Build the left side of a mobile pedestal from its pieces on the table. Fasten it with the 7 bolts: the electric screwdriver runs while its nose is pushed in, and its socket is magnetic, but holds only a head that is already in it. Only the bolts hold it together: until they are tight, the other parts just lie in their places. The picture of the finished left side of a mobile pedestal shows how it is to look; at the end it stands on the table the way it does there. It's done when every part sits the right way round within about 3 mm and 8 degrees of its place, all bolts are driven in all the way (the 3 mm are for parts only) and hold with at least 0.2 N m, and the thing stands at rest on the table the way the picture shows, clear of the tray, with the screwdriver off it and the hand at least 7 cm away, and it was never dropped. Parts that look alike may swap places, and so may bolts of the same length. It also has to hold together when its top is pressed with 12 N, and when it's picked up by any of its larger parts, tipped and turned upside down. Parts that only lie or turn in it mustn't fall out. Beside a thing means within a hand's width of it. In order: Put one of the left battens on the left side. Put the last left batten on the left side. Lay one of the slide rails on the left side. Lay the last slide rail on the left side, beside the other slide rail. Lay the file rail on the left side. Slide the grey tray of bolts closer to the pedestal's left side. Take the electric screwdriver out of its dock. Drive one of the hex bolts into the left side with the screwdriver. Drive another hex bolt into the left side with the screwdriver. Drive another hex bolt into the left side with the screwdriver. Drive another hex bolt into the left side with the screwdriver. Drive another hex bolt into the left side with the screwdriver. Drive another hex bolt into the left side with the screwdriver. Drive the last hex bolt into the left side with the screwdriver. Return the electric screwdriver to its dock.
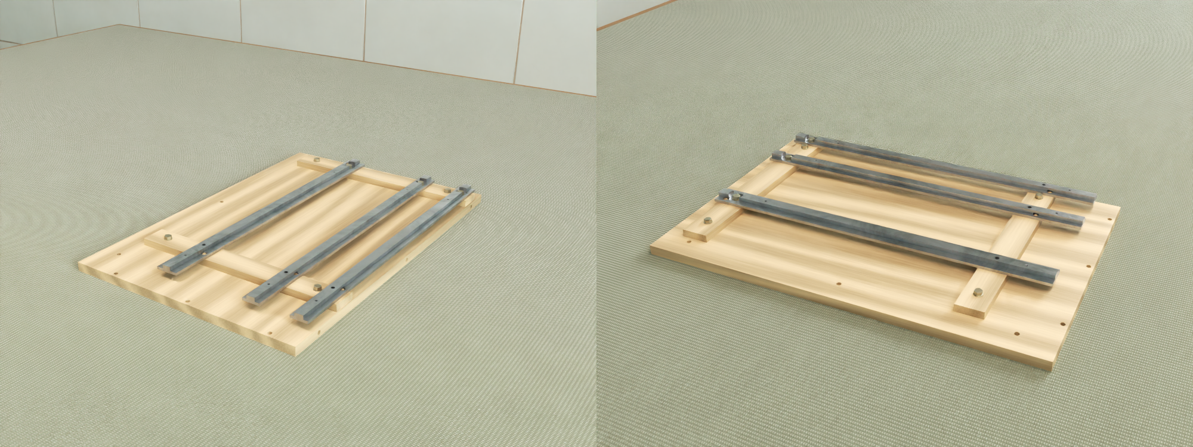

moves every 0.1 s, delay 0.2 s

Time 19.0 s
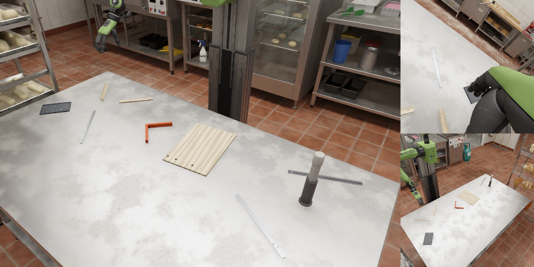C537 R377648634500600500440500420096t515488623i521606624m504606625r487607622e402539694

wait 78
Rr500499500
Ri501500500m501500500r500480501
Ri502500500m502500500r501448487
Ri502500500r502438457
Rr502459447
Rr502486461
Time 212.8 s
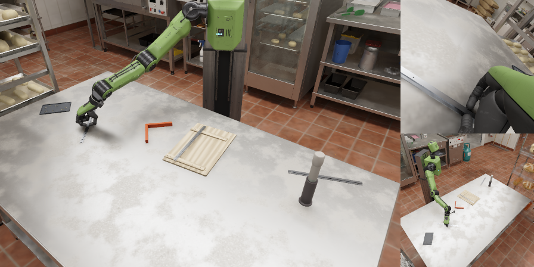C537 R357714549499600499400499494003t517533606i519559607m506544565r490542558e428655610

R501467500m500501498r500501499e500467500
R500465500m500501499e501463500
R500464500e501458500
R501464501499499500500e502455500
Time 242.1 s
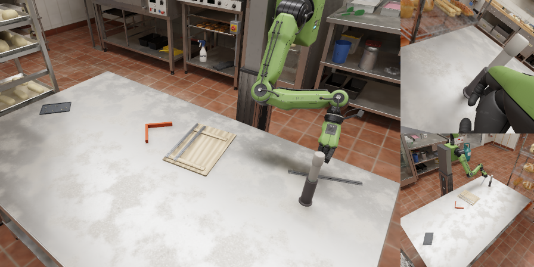C537 R616689455501600496457496410012t517528607i517566608m506544574r490540566e561652516

R507497503500491502500
R505498502500494501500
hold
R501500500500499500500
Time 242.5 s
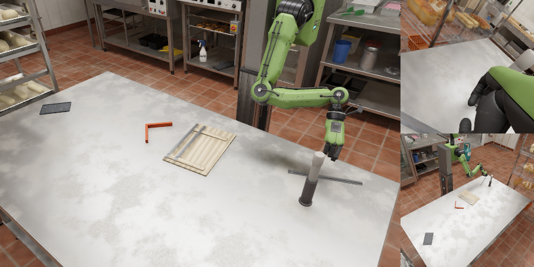C537 R619687456498600496472495404012t517528607i517566608m506544574r490540566e561652516

hold
hold
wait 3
R500504500
R500511500e501511500
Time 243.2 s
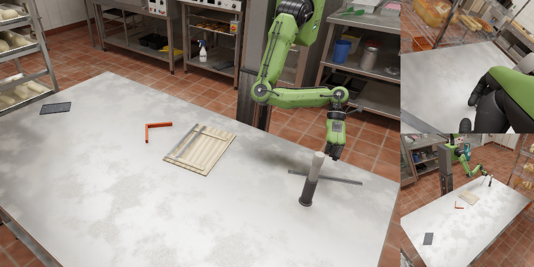C537 R619687456498600496474495404012t517528607i517566608m506544574r490540566e561652516

R500519500e501521499
R501525500e501529499
R501528500e501531499
R501529501e501532499
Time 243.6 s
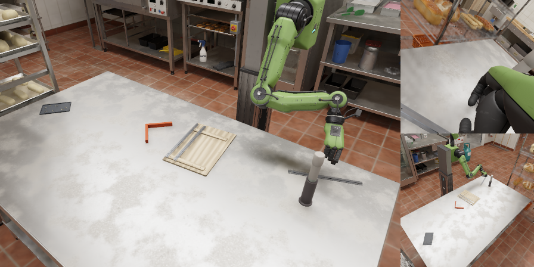C537 R619694456498600496474495404012t517528607i517566608m506544574r490540566e561659517

R500526501e500531498
R500520501e500526497
R500511500e500518497
hold
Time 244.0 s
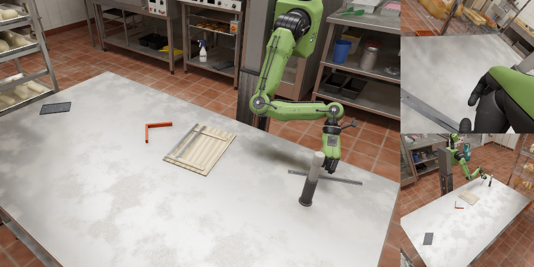C537 R619705456498600496474496404012t517528607i517566608m506544574r490540566e561669517

hold
hold
hold
hold
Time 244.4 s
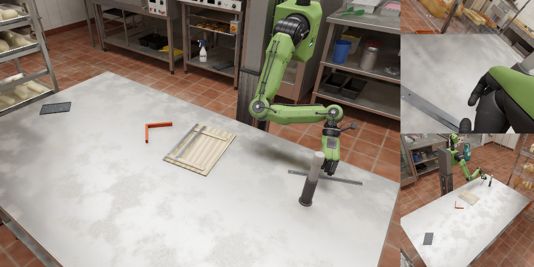C537 R619706456498600495474495404012t517528607i517566608m506544574r490540566e561671516

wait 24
R500502500
R500506501501500500500
R501511501
R501515501502499499500
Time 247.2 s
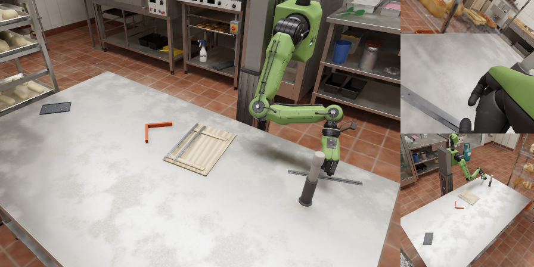C537 R619706456498600496474495404012t517528607i517566608m506544574r490540566e561672517

R501518500502499498500
R501516500
R500512500501500499500
R500510500
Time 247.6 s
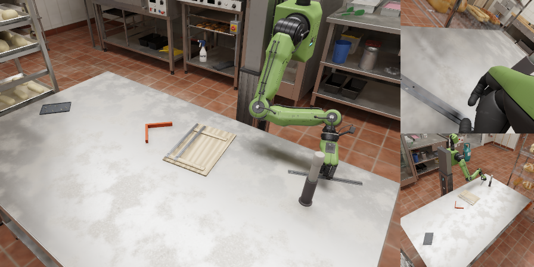C537 R620713456500600498474498403012t517528607i517566608m506544574r490540566e562673519

R500509501501500499500
R500505501
hold
hold
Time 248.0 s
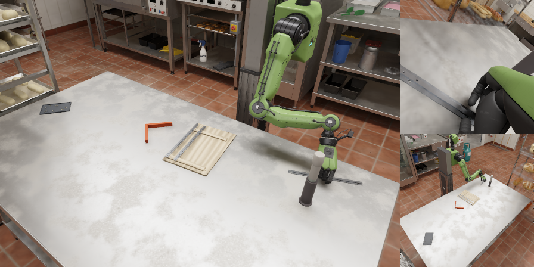C537 R620717456501600499475500403012t517528606i518566607m506544574r490540566e562674520

hold
Rt501499500
Rt501504500i500496501
hold
Ri500496500
Rt500502500i501495500
Rt500499500i500499500
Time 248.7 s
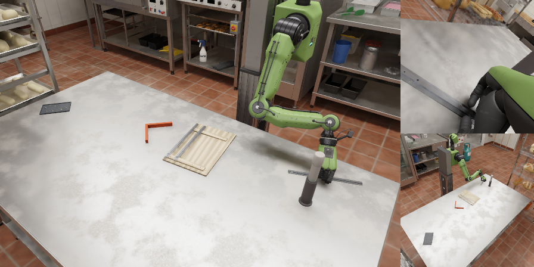C537 R620716457501600499475500403007t518531606i518563607m506544574r490540566e562674520

Rt500501499i500498499m500500498r500500499
Rt500503498i501496498m500500497r500500497
Rt500504498m500500497
Rt500505498i501494498m500500497r500500497
Rt500505498m500500497r500500497
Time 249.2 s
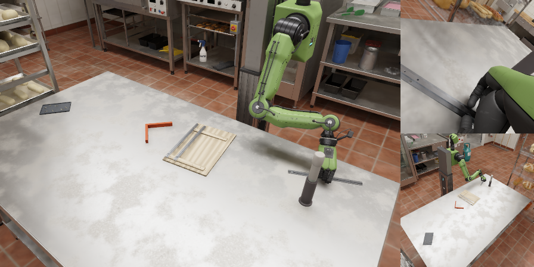C537 R620717457501600499475500403006t518532606i518562607m506544571r490540563e562674520

Rm500500497
Rm500500497r500501497
Rm500500497r500501497
R499498500m500500497
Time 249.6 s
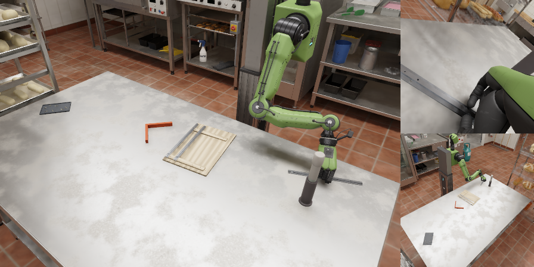C537 R620717457501600499475500403006t518532606i518562607m506544568r490541560e562674520

R499492500m500500497r500501497e500490500
R500482499e500480500
R500473500500499500500m500501498e500472500
R500469501r500501499e500470500
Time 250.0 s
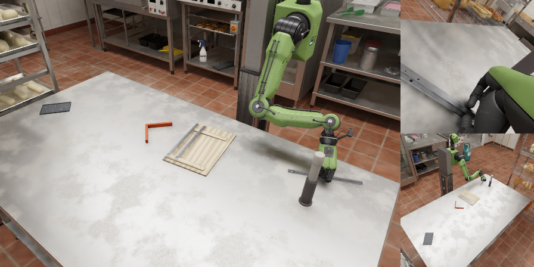C537 R620713456501600500475500403006t518532606i518562608m506544564r490542556e562670520

R500468500e500467500
R500470499e501466501
R500474500e501468502
R500479500e501472503
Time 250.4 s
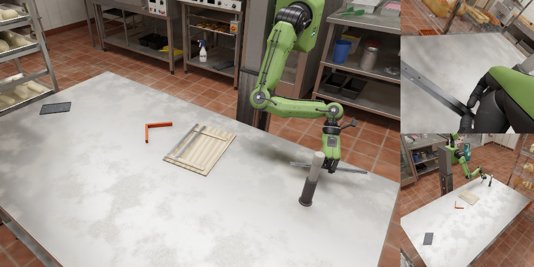C537 R620700456500600499475499403006t518532606i518562608m506545563r490543555e562659519

R500487500e501479503
hold
hold
R500500501
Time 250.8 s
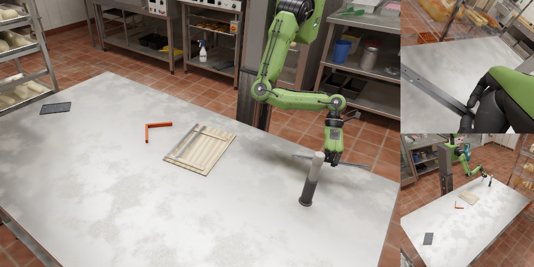C537 R620695456501600500475500403006t518532606i518562608m506545563r490543555e562651520

hold
hold
hold
hold
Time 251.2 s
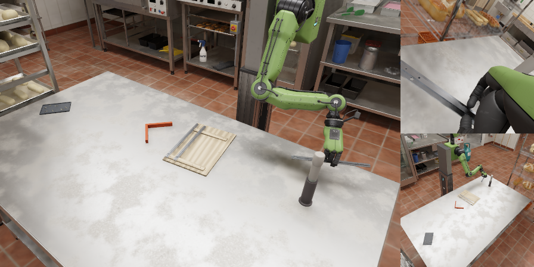C537 R620695457501600500475500403006t518532606i518562608m506545563r490543555e562652520

B499500500
B493500500
B483500500
B472500500
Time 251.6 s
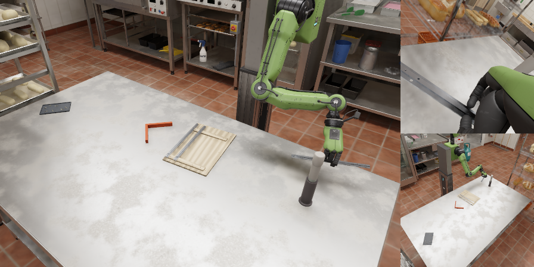C537 R619695457501600500475500403006t518532606i518562608m506545563r490543555e561652521

B461500499
B451500499
B443500499
B437500499
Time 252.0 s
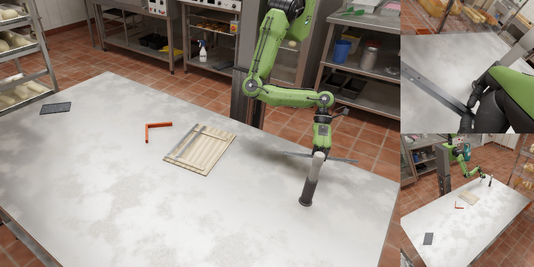C537 R607695466501600500475500403006t518532606i518562608m506545563r490543555e549652530

R499499501 B433500499
B431500499
B431500499
B433500499
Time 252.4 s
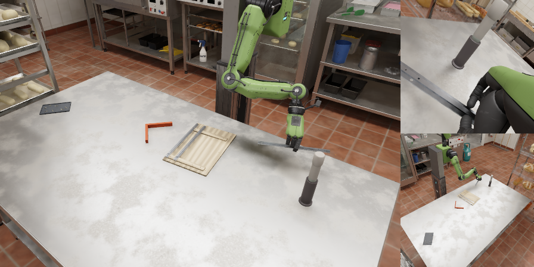C537 R584695483501600500475500403006t518532606i518562608m506545563r490543555e527651547

R501499500 B437500500
B444500500
B452500499
B462500499
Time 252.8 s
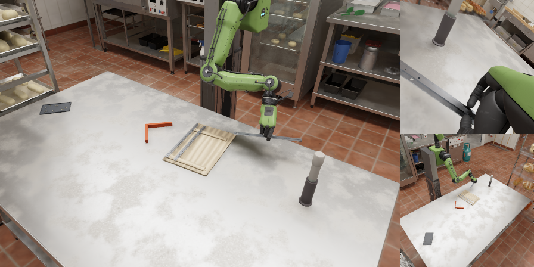C537 R563694499501600499475500403006t518532606i518562608m506545563r490543555e505651563

B473500500
B484500500
hold
hold
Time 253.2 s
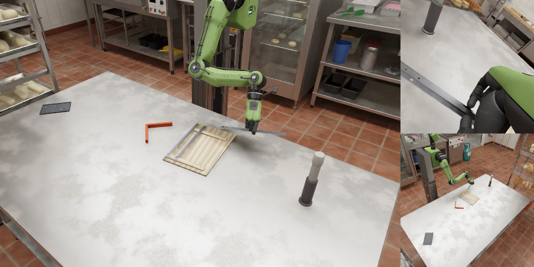C537 R553694507501600499475500403006t518532606i518562608m506545563r490543555e495651571

hold
hold
hold
hold
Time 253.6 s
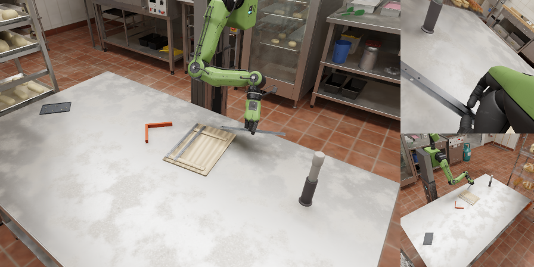C537 R553695506501600500475500403006t518532606i518562608m506545563r490543555e495651571

hold
hold
hold
hold
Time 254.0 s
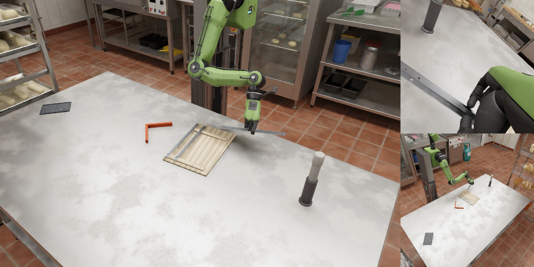C537 R553695507501600500475500403006t518532606i518562608m506545563r490543555e495651571

hold
hold
hold
hold
hold
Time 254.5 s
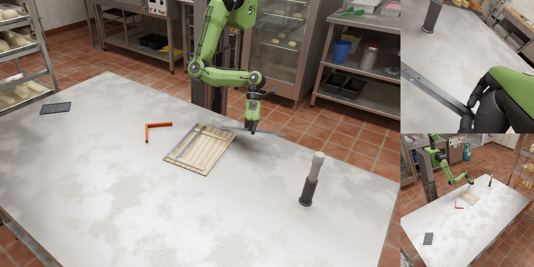C537 R553695507501600500475500403006t518532606i518562608m506545563r490543555e495651571

hold
R499501502500499500500
R497502505500497500500
R495503508499496500500
R493504511499495500500
R490506514499493501500
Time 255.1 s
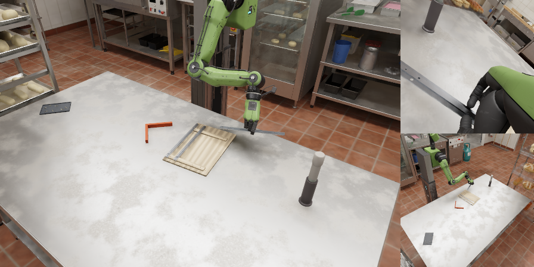C537 R552695508501600499477499403006t518532606i518562608m506545563r490543555e493651572

R488506516499491501500
R485506518498490501500
R482505519498489500500
R480504517497487500500
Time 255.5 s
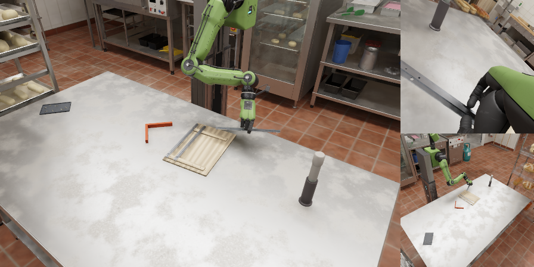C537 R548698513500600497488497401006t518532606i518562608m506545563r490543555e483648575

R479503514497485500500
R480501510498485500500
R481500505499485500500
R483500501499485501500
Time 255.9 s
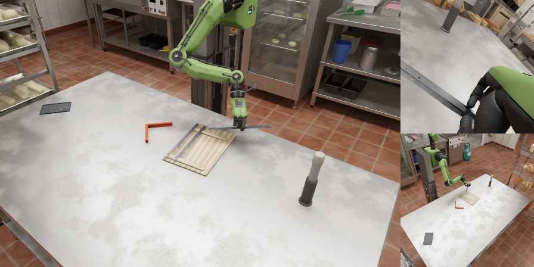C537 R539699519500600493507493401006t518532606i518561608m506545563r490543555e467634574

R485500498500485501500
R488500494501485501500
R490500490502485501500
R491500486502485502500
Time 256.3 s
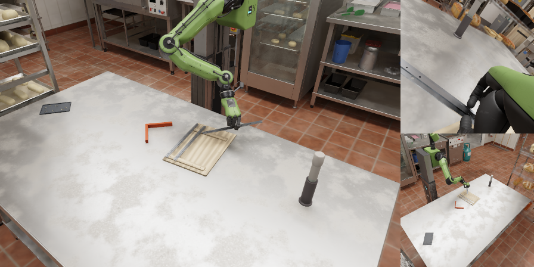C537 R532699519501600492529492405006t518532606i518561608m506545563r490543555e461616564

R492500482502485502500
R493500480502485502500
R493499479502485502500
R492499479501485502500
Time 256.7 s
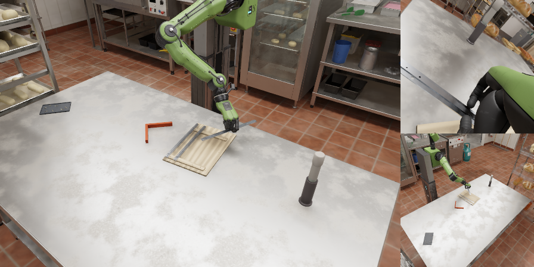C537 R529699513500600495549495413006t518532606i518561608m506545563r490543555e465602553

R491499479501486501500
R488500480501486501500
R485499481501486501500
R483499484500486500500
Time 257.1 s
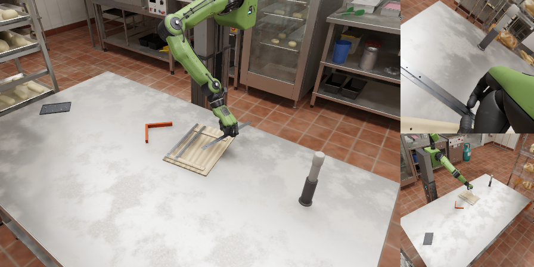C537 R525699504499600497567498426006t518532606i518561608m506545563r490543555e469595548

R480499487500486500500
R478500491500487500500
R476500493501488500500
R476500497501489500500
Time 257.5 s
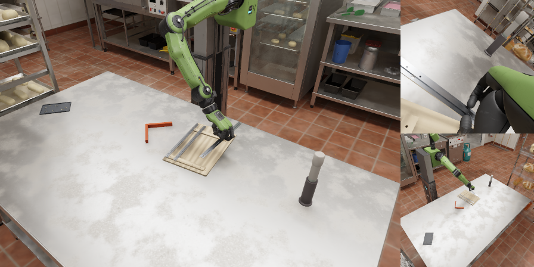C537 R517699498499600497581499441006t518532606i518561608m506545563r490543555e469594547

R478500500502490500500
R482504506501494500500
R485508510
R490511510499501501500
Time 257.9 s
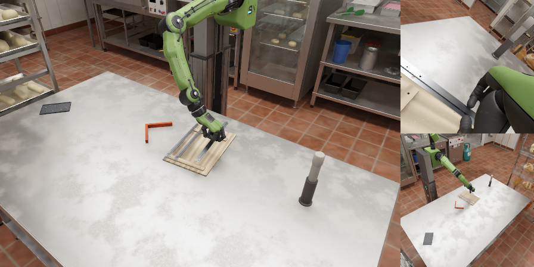C537 R508700497500600499589500454006t518532606i518561608m506545563r490543555e468595548

R494510508498502501500
R497508506498502500500
R498507505498502500500
R499504503
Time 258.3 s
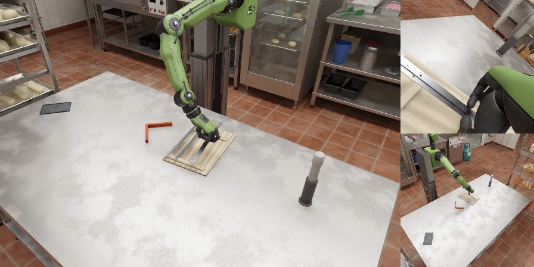C537 R504704501499600498588500453006t518532606i518561608m506545563r490543555e465599552

hold
hold
hold
hold
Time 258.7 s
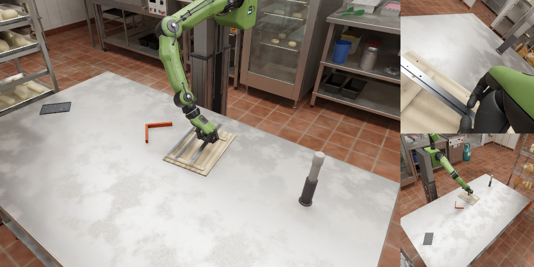C537 R503706502499600496588499452006t518532606i518561608m506545563r490543555e464600553

hold
hold
hold
hold
